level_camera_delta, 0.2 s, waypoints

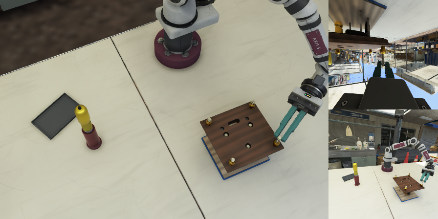R 314 843 397, -61 24 -76, 76 -11 -64, 10. Camera 1005, 0 87 49, 100 0 0

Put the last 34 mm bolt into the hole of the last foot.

R502503502490500508490
